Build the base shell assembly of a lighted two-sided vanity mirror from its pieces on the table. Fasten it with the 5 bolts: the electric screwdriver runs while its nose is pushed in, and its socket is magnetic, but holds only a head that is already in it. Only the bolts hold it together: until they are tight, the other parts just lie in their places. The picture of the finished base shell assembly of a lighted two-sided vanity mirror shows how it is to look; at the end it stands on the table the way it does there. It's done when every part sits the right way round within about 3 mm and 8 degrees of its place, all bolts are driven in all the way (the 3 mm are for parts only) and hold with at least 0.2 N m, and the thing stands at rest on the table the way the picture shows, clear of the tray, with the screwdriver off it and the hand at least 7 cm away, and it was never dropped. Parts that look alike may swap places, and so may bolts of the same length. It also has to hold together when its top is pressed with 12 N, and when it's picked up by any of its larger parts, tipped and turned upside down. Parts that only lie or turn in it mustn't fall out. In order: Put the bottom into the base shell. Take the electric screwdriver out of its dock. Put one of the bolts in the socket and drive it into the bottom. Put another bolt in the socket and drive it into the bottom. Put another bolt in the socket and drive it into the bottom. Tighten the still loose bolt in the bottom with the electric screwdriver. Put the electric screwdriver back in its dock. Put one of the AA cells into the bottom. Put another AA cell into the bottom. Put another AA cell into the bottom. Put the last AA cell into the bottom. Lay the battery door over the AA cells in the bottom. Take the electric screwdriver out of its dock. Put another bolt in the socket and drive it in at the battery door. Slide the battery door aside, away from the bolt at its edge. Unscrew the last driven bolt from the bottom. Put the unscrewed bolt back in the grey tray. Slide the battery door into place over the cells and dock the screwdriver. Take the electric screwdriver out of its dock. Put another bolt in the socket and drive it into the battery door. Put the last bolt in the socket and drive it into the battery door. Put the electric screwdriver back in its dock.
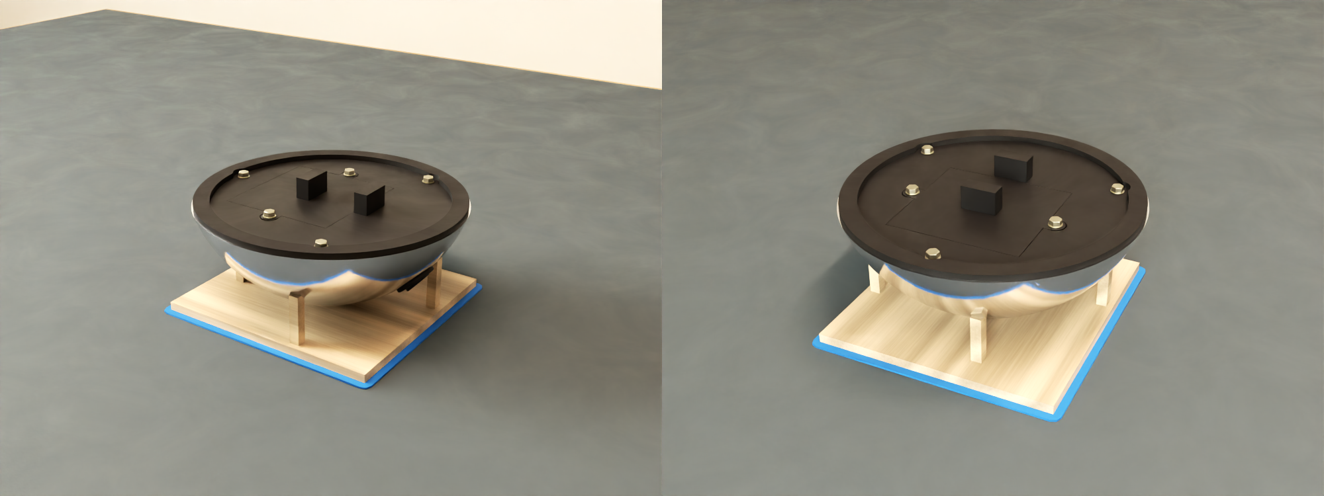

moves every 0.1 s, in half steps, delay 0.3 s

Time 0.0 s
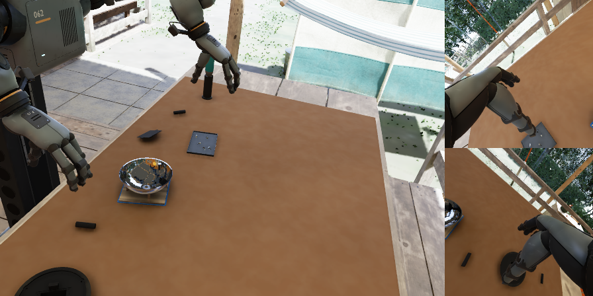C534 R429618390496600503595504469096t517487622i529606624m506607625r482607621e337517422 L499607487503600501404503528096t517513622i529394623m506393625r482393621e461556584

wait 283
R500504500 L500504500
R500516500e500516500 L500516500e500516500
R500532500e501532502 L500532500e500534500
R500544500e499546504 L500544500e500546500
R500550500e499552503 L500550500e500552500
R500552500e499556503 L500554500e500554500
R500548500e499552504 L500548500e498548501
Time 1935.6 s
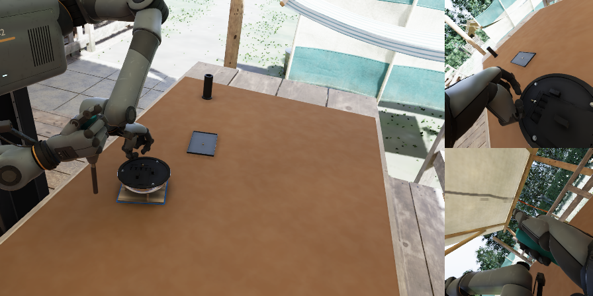C534 R445600420539467586587483453000t569594578i524536585m506525570r488522562e313623391 L452662465508599507453510412001t518466608i525441609m506456575r487460567e452564511

L495504493500466500500
L494502496500466500500
L494502496500468500500
L497500497500468500500
L497500497500468500500
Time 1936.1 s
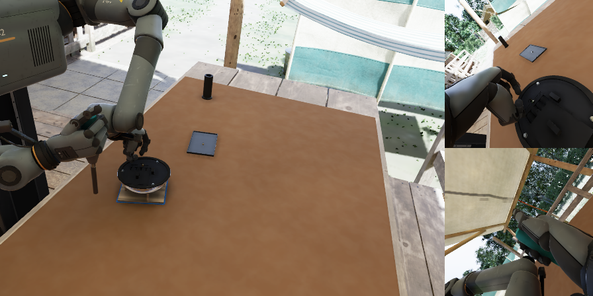C534 R445600419540467586587483453000t569594578i524536585m506525570r488522562e313623391 L451663464506599509476510403001t518466608i525441609m506456575r487460567e452568509

L496500495500468500500
L496500495500468500500
L498498494498468501500
L498500494498468501500
L499500496500466500500
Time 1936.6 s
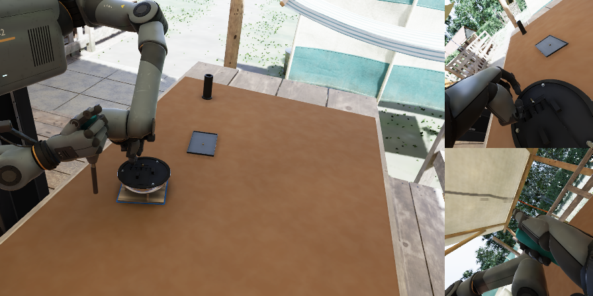C534 R445600420540467586587483453000t569594578i524536585m506525570r488522562e313623391 L451663463503599511510510401001t518466608i525441609m506456575r487460567e452574509

L499500496500468500500
L499500496500478500500
hold
hold
hold
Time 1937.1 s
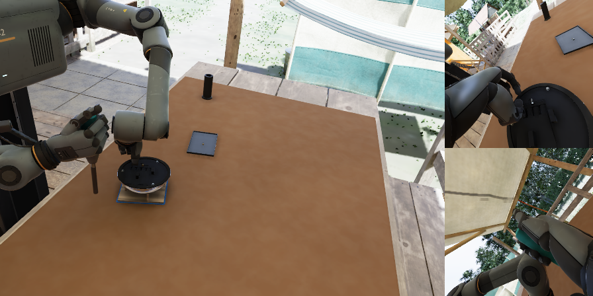C534 R445600420540467586587483453000t569594578i524536585m506525570r488522562e313623391 L451663463500599511536510407001t518466608i525441609m506456575r487460567e453577510

hold
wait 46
L501498502500502500500
L501498504497514499500
L502500506497528499500
L502500506497534497500e495476493
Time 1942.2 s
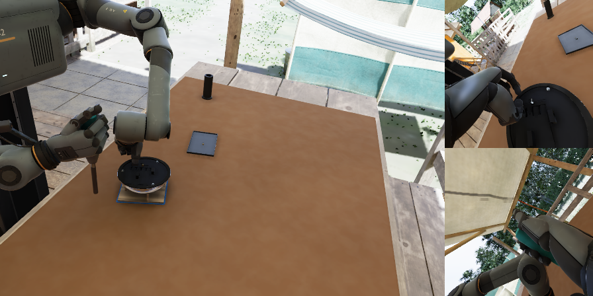C534 R445600420539467586587483453000t569594578i524536585m506525570r488522562e313623391 L451663462500599511537510408001t518466608i525441609m506456575r487460567e453578510

Re500496500 L502498506497536497500
L504496505499536496500
L506498506499536496500
L505502507497536497500
L504498505497534497500
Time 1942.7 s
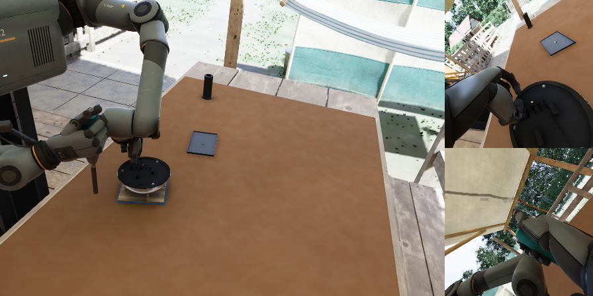C534 R445599419539467586587483453000t569594578i524536585m506525570r488522562e313624391 L452662463504600507511507401001t518466608i525441609m506456575r487460567e452573510

L505498507499534496500
L505498507497536497500
L505498507497536499500
L503498508497536499500
L505498507497536497500
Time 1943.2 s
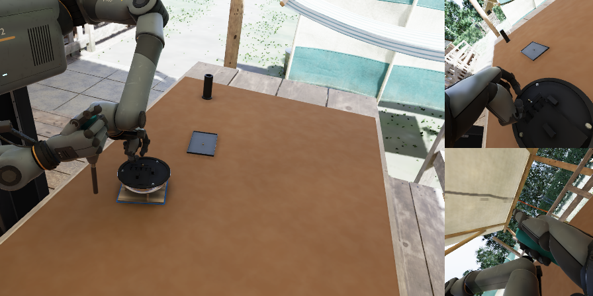C534 R445600420539467586587483453000t569594578i524536585m506525570r488522562e313623391 L452662464509600503477505403001t518466608i525441609m506456575r487460567e452567510

L505498507497536497500
L504498505499536496500
L504498505499534496500
L505500507497534497500
L505500507497534497500
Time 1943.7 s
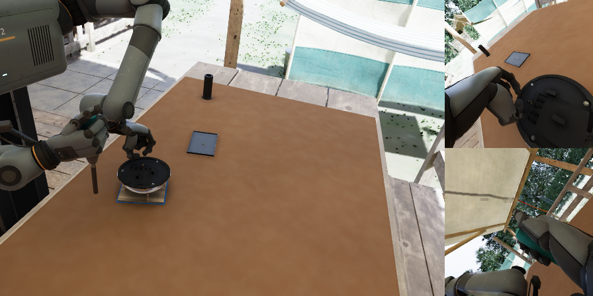C534 R445600420539467586587483453000t569594578i524536585m506525570r488522562e313623391 L453662465511599497446503416001t518466608i525441609m506456575r487460567e452561513

L504498505497522499500
hold
hold
L498500501
hold
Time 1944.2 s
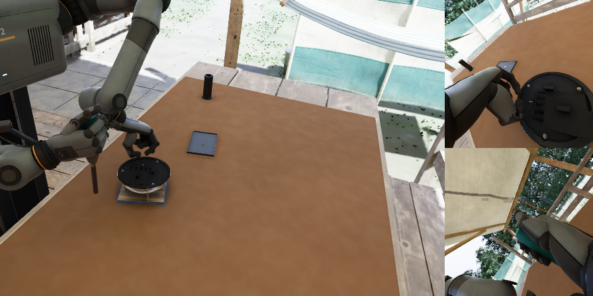C534 R445600420539467586587483454000t569594578i524536585m506525570r488522562e313623391 L453662465512599492426503433001t518466608i525441609m506456575r487460567e452556517

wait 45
L500500500
L502504493
L503510486
L502514482501502497500
L502514482
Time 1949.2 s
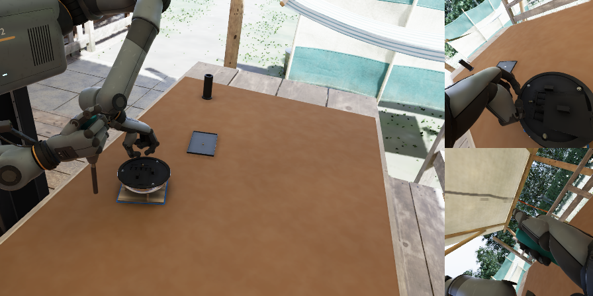C534 R445600420539467586587483453000t569594578i524536585m506525570r488522562e313623391 L453662465512599492426503433001t518466608i525441609m506456575r487460567e453556517

L500512489
L501512496
L500510500
L500506500
hold
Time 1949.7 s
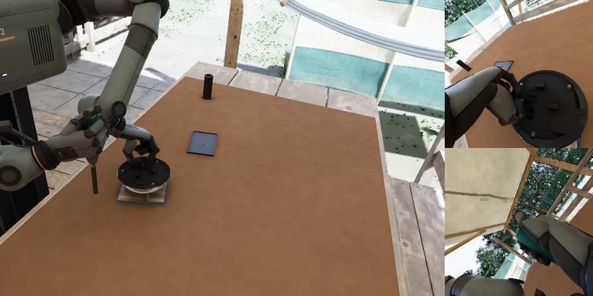C534 R445600419540467586587483453000t569594578i524536585m506525570r488522562e313623391 L454665461513599493425505434001t518466608i525441609m506456575r487460567e452560512

hold
L501502502
R501498502
Lt499501500
hold
hold
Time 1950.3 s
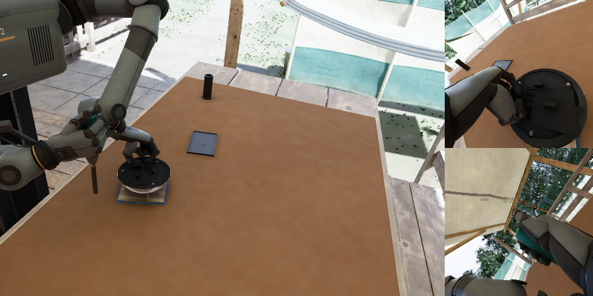C534 R445600420540467586587483453000t569594578i524536585m506525570r488522562e313623391 L454666461513599492425504434001t518466607i525441609m506456575r487460567e452561512

Lt500496500i500504500
Li500505500
Lt500496501
Lt500497501i500505500
Lt500497501i500505500
hold
Lt500499500i500501500
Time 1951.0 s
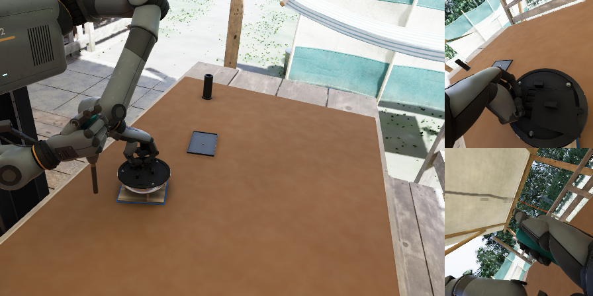C534 R445600420539467586587483453000t569594578i524536585m506525570r488522562e313623391 L454667461513599492425504434000t517462607i525446609m506456575r487460567e452561512

Lt500499499i500502498m500500499r500500499
Lt501497498i500504497m500500497r500500497
hold
Lm500500497r500500497
Lt500497499m500500497r500500497
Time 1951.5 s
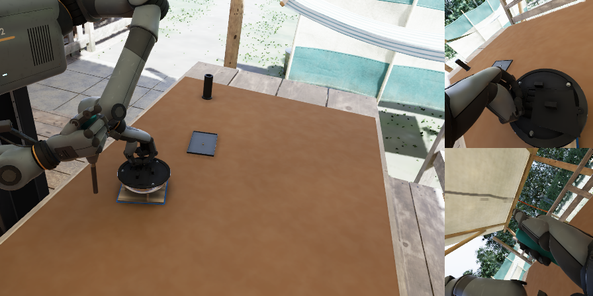C534 R445600420539467586587483453000t569594578i524536585m506525570r488522562e313623391 L454666461513599492425504434000t517462607i524448609m506456574r487460566e452561512

Lm500500497r500500497
L500498500m500500497r500500497
L498494501m500500497r500500497
L498492501m500500497r500499498
L500490500t501496498
